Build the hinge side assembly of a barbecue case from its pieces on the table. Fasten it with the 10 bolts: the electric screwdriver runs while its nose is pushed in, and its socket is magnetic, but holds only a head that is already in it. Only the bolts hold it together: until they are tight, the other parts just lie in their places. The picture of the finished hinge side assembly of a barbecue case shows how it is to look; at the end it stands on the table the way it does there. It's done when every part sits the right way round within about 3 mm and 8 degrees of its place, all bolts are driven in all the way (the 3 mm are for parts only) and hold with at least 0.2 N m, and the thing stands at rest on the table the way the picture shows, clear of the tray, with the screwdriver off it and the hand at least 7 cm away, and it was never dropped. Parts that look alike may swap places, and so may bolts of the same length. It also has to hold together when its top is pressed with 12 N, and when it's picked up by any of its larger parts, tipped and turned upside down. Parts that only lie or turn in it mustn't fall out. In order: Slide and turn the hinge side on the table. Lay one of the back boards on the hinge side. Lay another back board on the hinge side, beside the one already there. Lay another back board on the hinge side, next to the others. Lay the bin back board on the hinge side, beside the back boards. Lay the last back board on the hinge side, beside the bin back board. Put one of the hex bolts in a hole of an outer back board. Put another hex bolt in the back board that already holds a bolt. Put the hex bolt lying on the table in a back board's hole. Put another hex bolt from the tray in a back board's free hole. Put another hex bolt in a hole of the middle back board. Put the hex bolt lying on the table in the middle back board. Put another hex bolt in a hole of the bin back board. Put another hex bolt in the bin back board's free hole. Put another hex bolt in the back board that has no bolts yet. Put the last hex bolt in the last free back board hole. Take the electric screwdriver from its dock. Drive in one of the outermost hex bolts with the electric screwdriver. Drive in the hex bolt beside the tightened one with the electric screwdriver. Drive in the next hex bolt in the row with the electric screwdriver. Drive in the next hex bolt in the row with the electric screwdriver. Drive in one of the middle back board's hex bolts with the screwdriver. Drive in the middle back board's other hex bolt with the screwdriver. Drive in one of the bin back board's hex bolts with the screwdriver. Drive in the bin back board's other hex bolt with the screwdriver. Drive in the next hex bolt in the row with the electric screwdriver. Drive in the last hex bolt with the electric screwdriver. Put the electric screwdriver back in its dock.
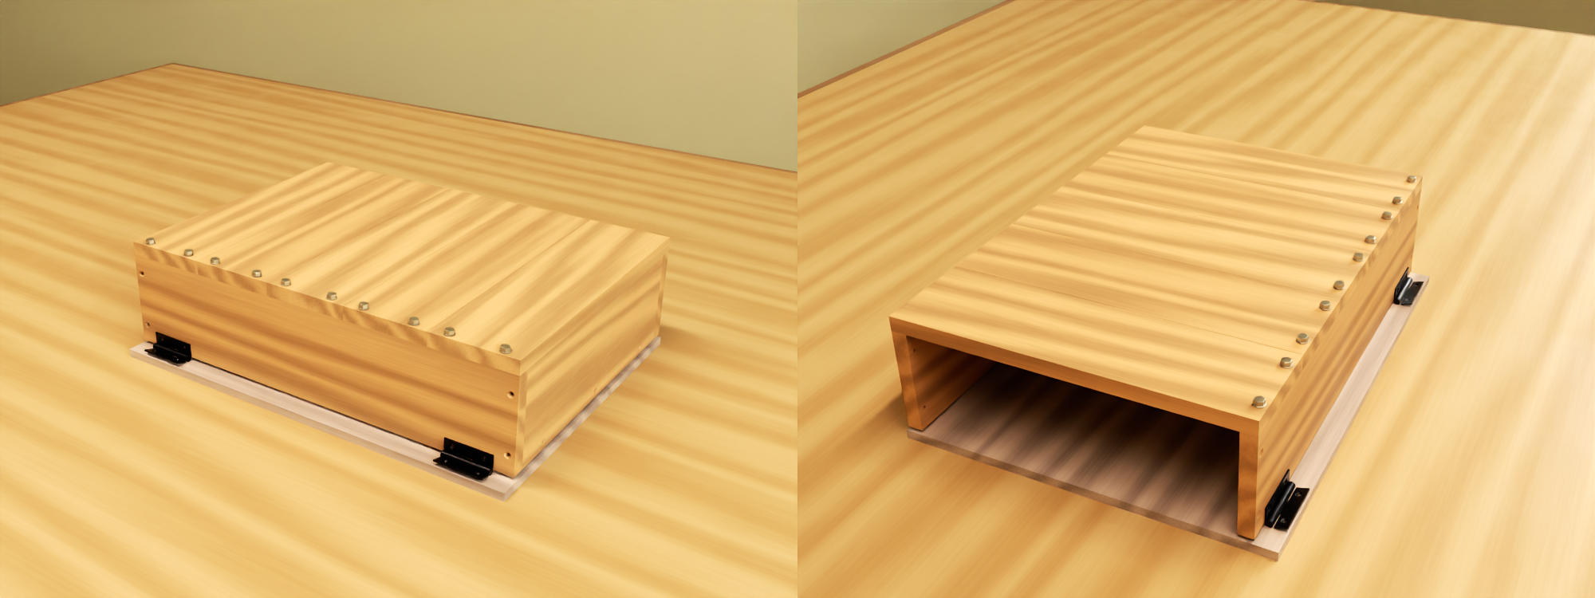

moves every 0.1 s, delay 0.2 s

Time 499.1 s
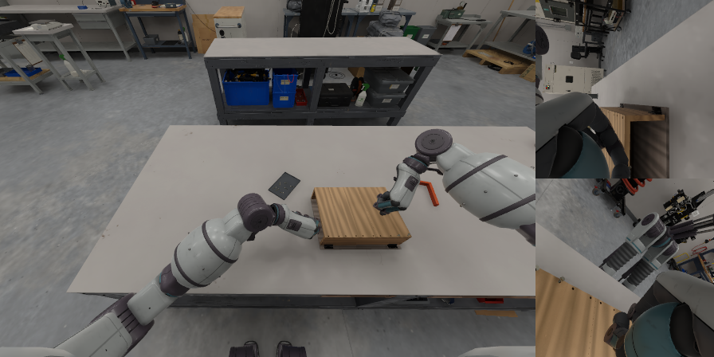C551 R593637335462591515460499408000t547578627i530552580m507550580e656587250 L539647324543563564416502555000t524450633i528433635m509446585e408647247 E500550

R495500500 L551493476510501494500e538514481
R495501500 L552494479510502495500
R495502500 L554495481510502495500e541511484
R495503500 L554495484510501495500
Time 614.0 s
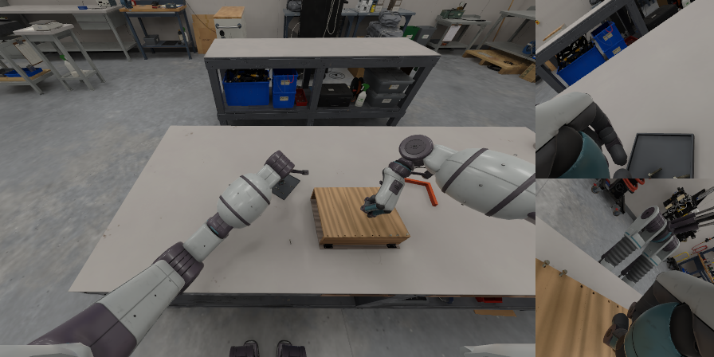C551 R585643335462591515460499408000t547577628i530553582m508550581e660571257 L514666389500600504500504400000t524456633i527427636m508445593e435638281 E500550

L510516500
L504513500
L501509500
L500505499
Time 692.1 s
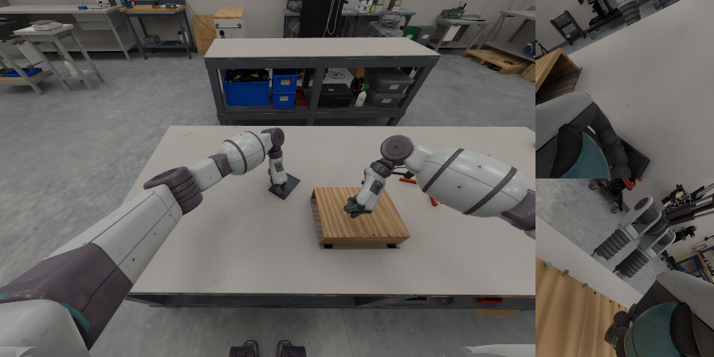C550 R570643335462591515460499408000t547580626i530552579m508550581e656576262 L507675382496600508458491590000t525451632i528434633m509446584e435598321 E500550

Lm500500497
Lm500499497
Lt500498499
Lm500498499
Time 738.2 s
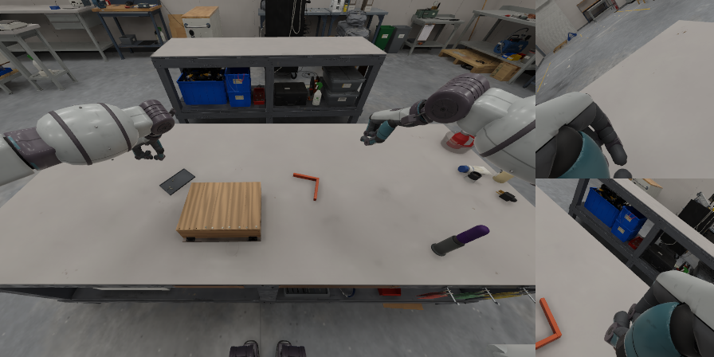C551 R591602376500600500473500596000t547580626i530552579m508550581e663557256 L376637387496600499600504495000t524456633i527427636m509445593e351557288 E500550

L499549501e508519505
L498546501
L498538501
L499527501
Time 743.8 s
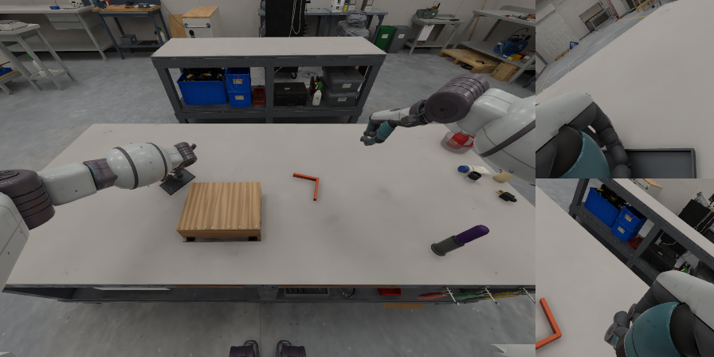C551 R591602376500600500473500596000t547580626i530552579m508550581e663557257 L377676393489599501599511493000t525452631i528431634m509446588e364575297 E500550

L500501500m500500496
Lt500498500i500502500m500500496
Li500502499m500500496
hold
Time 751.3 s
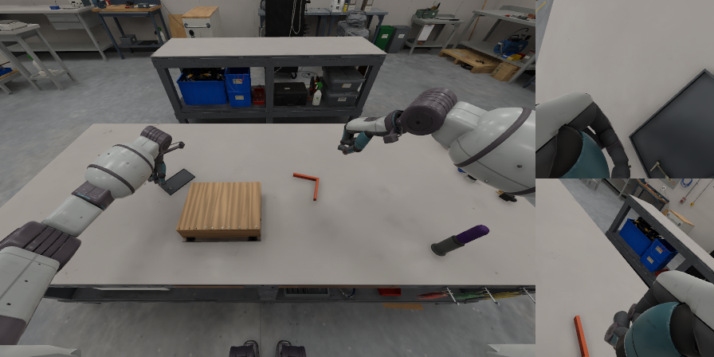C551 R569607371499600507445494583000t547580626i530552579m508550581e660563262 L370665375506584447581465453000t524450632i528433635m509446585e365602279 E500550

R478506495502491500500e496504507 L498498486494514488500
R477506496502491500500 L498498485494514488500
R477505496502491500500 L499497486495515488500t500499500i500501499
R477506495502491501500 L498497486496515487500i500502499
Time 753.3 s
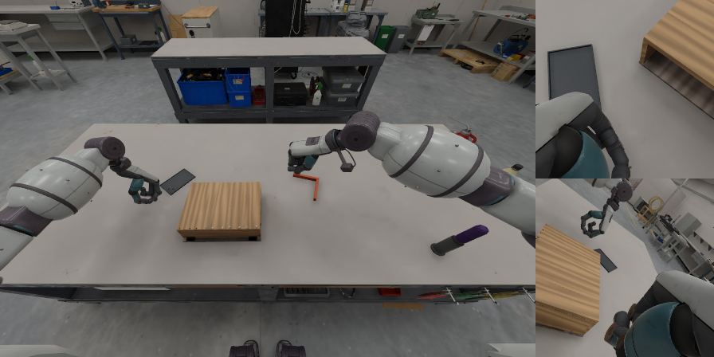C551 R522618362492598518406486532000t547580626i530552579m508550581e644579282 L372657347497575434458439433000t524450633i528433635m509446585e347594255 E500550

R477506496502491500500 L505495487506514488500
R478505496502491500500 L505495486506514488500
R478505495502491500500 L505495487506514489500
R478505495502491500500 L506496487507514489500
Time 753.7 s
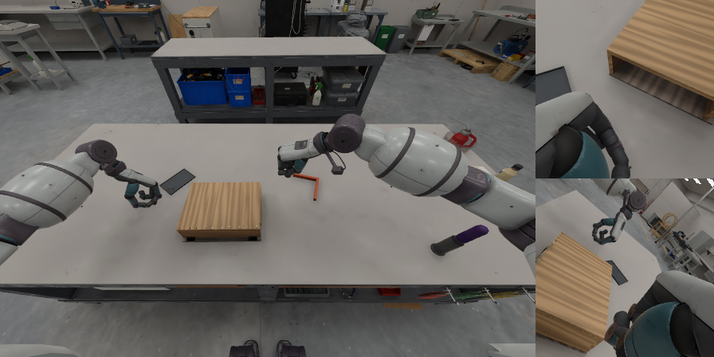C551 R513621361489597520403485519000t547580626i530552579m508550581e639583287 L374655342497581442436453439000t524450633i528433635m509446585e344593249 E500550

R478506495502491500500 L507496487508514489500
R478506496502491500500 L506495487508513489500
R477505495502490500500e486504514 L506495488509513489500
R477505496501490500500 L507495488510513489500
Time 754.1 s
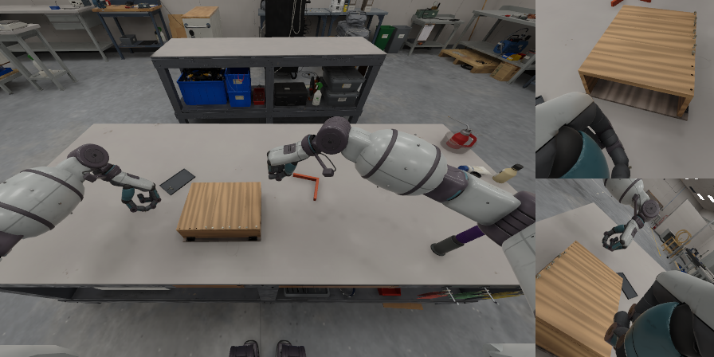C551 R504623359487597521401485506000t547580626i530552579m508550581e633586291 L377654337498588452419471449000t524450633i528433635m509446585e342592242 E500550

R478504496502491500500 L508496488510513489500
R478505495502491500500 L508496488511512490500
R478505495502491500500 L509496488511512490500e495496482
R478505496502491500500 L509495488512512490500
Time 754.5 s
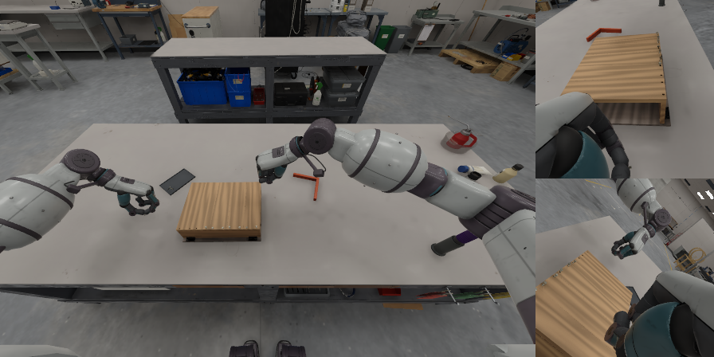C551 R495625357484596522401485492000t547580626i530552579m508550581e627587296 L380652332504594466408490462000t524450633i528433635m509446585e340591235 E500550

R478505496502491500500 L509495489512511490500
R477506495502491500500 L509496489513511491500
R477506496502491500500 L509496489514510491500
R477505495502491500500 L510496489514510491500
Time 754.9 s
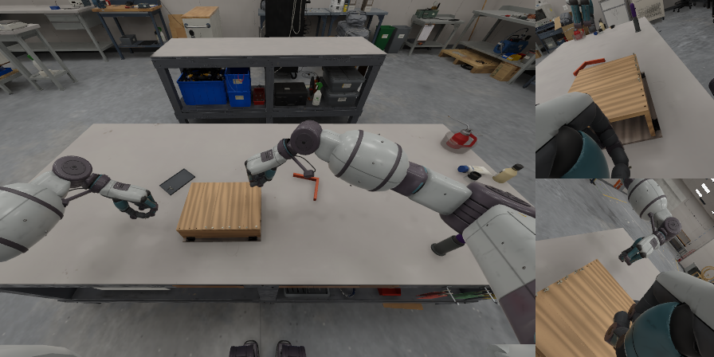C551 R486627355481596522403486479000t547580626i530552579m508550581e620590301 L385650329512598482403508478000t524450633i528433635m509446585e339590227 E500550

R478505495502491500500 L510497489514510492500
R478505495502491500500 L511497490515510492500
R478505496502491500500 L512496490515509493500i500501500
R478505496502491500500e480501513 L512497490516508493500
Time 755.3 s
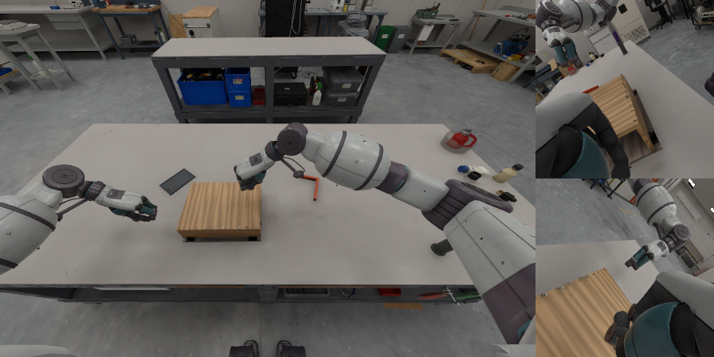C551 R476629353478595522407486467000t547580626i530552579m508550581e612593306 L389648325522598500403522495000t524450633i528433635m509446585e339592219 E500550

R478506496502491500500 L513496490516508493500
R478506496502491499500 L514497490517508493500
R478506495502491499500 L514497492517508494500
R477505495502491500500 L514498492517507495500e513516479
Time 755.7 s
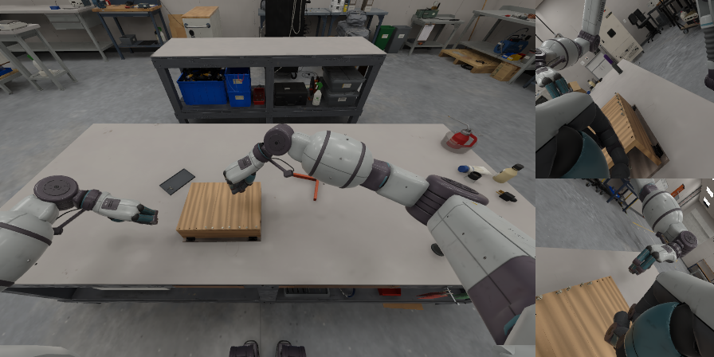C551 R467631351475594522412488455000t547580626i530552579m508550581e604594310 L395646322532593520405530513000t524449632i527433636m509446585e343598209 E500550

R478506496502491500500 L515498492517506495500
R478505496502491500500 L515497492518506495500
R478506496501491500500 L516499492518506495500
R477505496502491500500 L516498493518506496500
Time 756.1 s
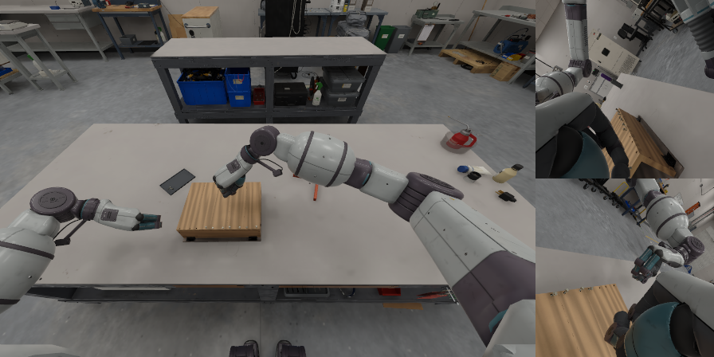C551 R458634349473594521419489443000t547580626i530552579m508550581e595595314 L401646320541583539409531529000t524449632i527433636m509446585e349606201 E500550

R477505496502491500500 L517498493518505497500
R477505495502491500500 L517498494519504497500
R478505496502491500500 L518499494519504497500
R478505496502491499500 L519498495519504497500e522519482
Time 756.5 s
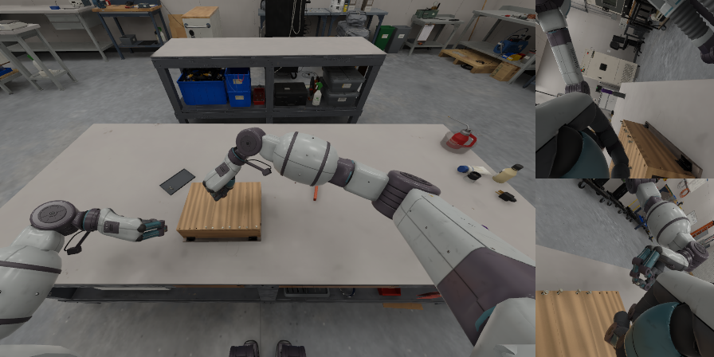C551 R448636347470593520427490433000t547580626i530552579m508550581e585597317 L409644318548568555413526543000t524449632i527433636m509446585e358615193 E500550

R478505496502491499500e476498509 L520498495519503498500
R477506496502491500500 L521499496519503498500
R478505496502491500500 L522497497520502499500
R478506495502491500500 L524498498519502499500
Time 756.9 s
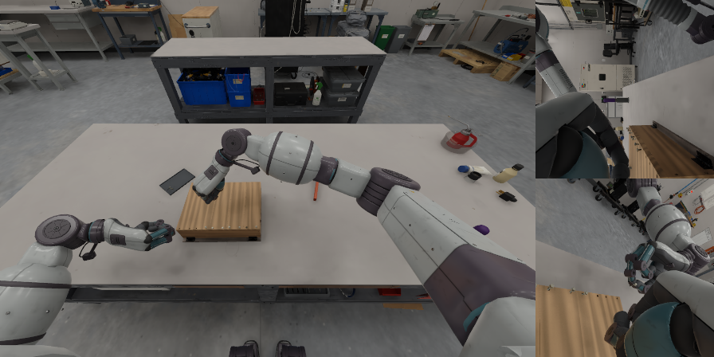C551 R439638346468593518436493424000t547580626i530552579m508550581e575596320 L417642316552550569416515553000t524449632i527433636m509446585e368622185 E500550

R478505496502491500500 L524499500518502500500
R477505496502491500500 L524502502516502500500
R477505496502492500500 L520507505513501500500
R477505496503492500500e474495505 L516513508508500500500
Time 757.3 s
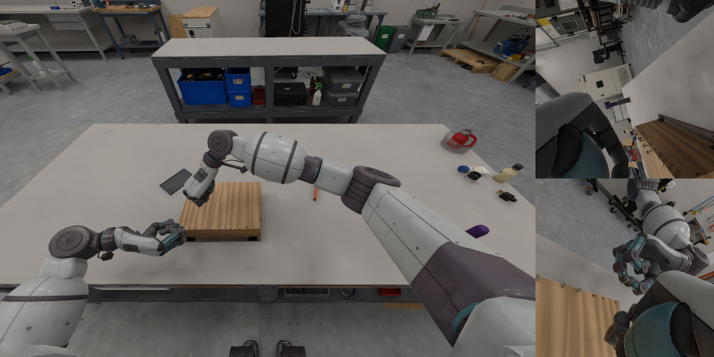C550 R430640344465592516447495416000t547580626i530552579m508550581e563597322 L427641317555530578418501557000t524449632i527433636m509446585e379630181 E500550

R478505496503491499500 L511516509
R479504497502491500500 L506515508501500500500
R483505497501493500500 L502513505
R488504497501495500500 L501508502
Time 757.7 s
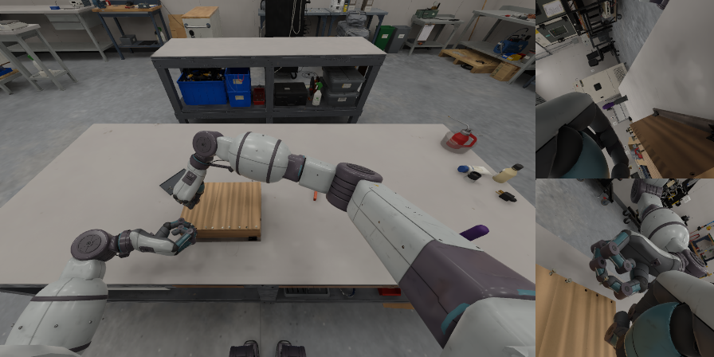C551 R421642342463592515458498410000t547580626i530552579m508550581e552595323 L432646320555524580418497557000t524449632i527433636m509446585e385634183 E500550

R493501498 L501503500
L501501500
hold
hold
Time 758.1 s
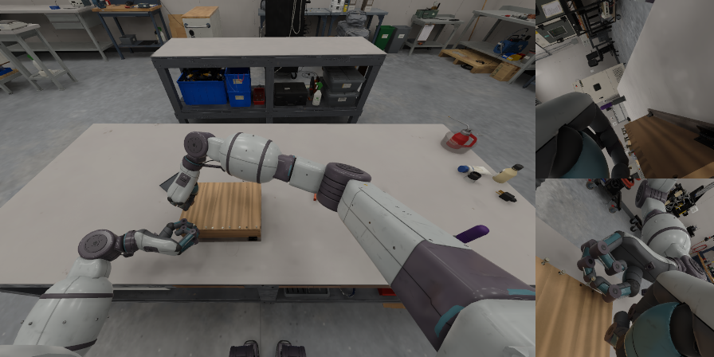C551 R417643341463592514462498408000t547580626i530552579m508550581e548595323 L432649321555524580418496557000t524449632i527433636m509446585e385635184 E500550

hold
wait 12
L500501499
L501504497t501498499
L502506496
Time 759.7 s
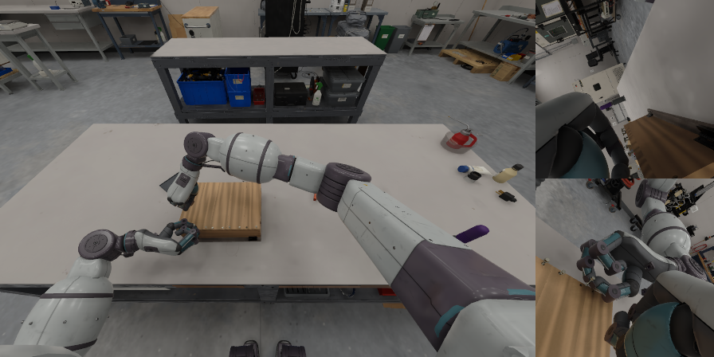C551 R417643341463592514461498408000t547580626i530552579m508550581e548595323 L432649321555524580418496557000t524449632i527433636m509446585e385635184 E500550

L501505497
L500503499
hold
hold
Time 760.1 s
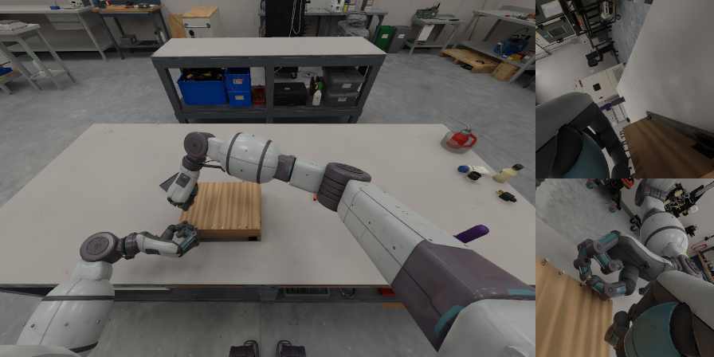C550 R417643341463592514461498408000t547580626i530552579m508550581e548595323 L432651320555524580418497557000t524449632i527433636m509446585e386635182 E500550

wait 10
L501500501
hold
hold
hold
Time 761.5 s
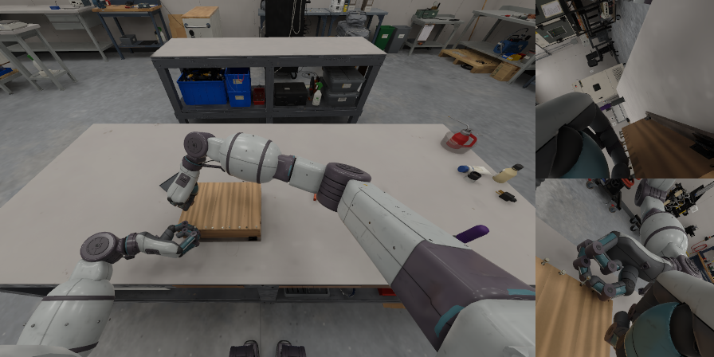C551 R417643341463592514461498408000t547580626i530552579m508550581e548595323 L433651320555524580418496557000t524449632i527433636m509446585e386635183 E500550

Li500502499
hold
hold
hold
hold
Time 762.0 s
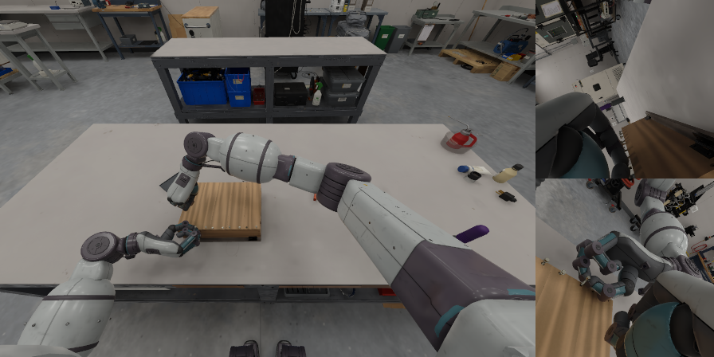C551 R417643341463592514461498408000t547580626i530552579m508550581e548595323 L433651320555524580418497557000t524449632i527433636m509446585e386635183 E500550

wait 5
L500501500
L500503500
hold
hold
hold
hold
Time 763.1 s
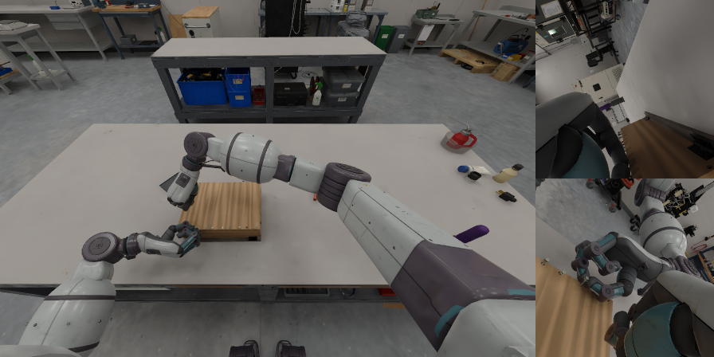C551 R417643341463592514461498408000t547580626i530552579m508550581e548595323 L433651320555524580418497557000t524449632i527433636m509446585e387635183 E500550

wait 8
Lt500499500i500501500
Lt500501500i500501500
Li500499500
Lt500501500
Lt500503500i500496500m500500502
Lt500507500i499494499m500500505
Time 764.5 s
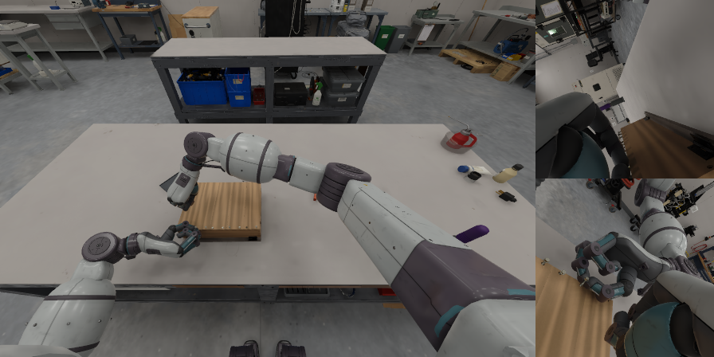C551 R417643341463592514461498408000t547580626i530552579m508550581e548595323 L433651320555524580418497557000t524450633i527433636m509446585e387635183 E500550

Lm500500506
Lt500504501m500500505
hold
Lm499500502
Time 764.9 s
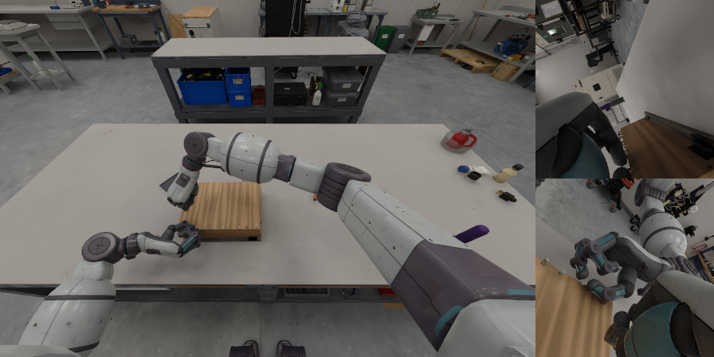C551 R417643341463592514461498408000t547579626i530552579m508550581e548595323 L433651320555524580418497557000t524456633i527427635m509446590e387635183 E500550

Lt500501500
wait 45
L499499499
L498498497
L496495494
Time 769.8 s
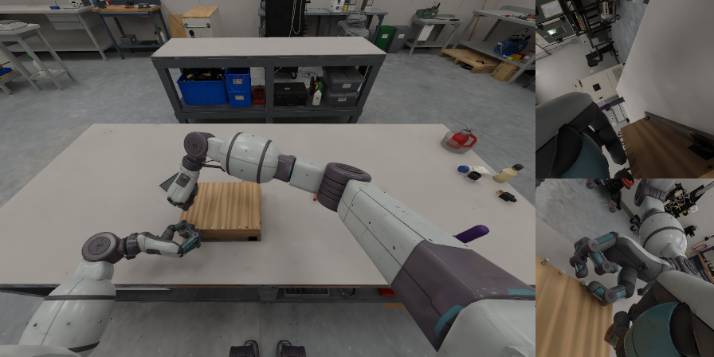C551 R417643341463592514461498408000t547579626i530552579m508550581e548595323 L432651320555524580418497557001t524457633i527426635m508446593e386635183 E500550

L495491492t500499500
L493483491
L491478492499499500500i500501500
L484479492497497499500t500498499m500500499e489489490
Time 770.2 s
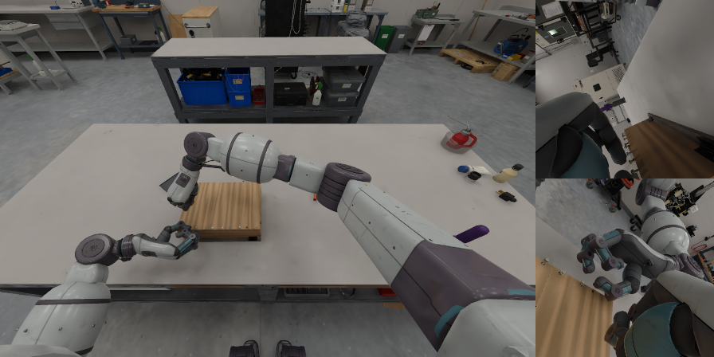C551 R417643341462592514462498408000t547579626i530552579m508550581e548595323 L430647317555524580418496557000t524457633i527426635m508446593e385633180 E500550

L475485493494494498500i500502499m501500497
L464494494491490496500t500499500i500501500m500500501
L458502495489488495500t500500501
L457506498488486495500t500501501
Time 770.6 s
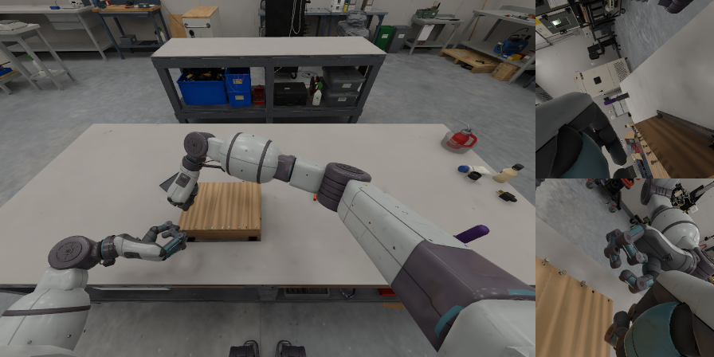C551 R417643341462592514461498408000t547579626i530552579m508550581e548595323 L421641314549530582414503550000t524455632i527428635m509446591e381629175 E500550

L459506502487486495500e494491491
L462506505487485495500
L464507507487486496500
R500501500 L466507509487485496500
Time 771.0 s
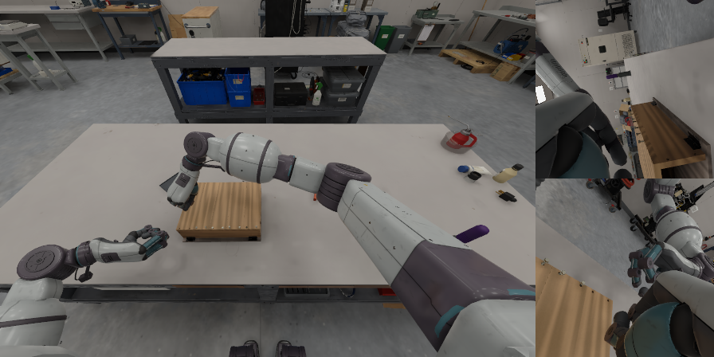C551 R417643341462592514461499408000t547579626i530552579m508550581e548595323 L403644314535542584406517531000t524456633i527428635m508446593e379625171 E500550

L468505511487485496500
L471506512487485495500e487491503
L473506514487486495500
L475506516487486496500
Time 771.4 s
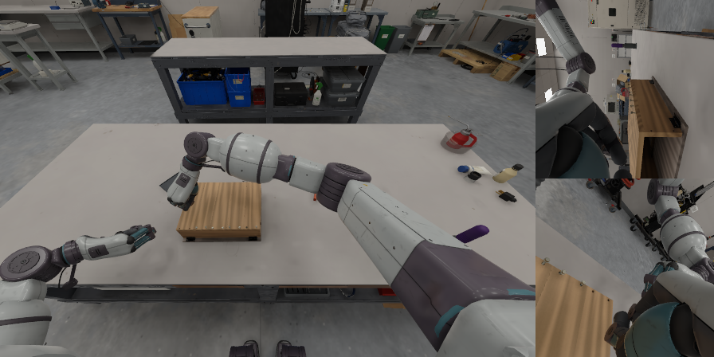C551 R417643341462592514461498408000t547579626i530552579m508550581e548595323 L389647318522556580404527507000t524456633i527428635m508446593e375623172 E500550

L476506518487485496500
L479506520487485496500
L481506522487486496500
L483506524487486496500
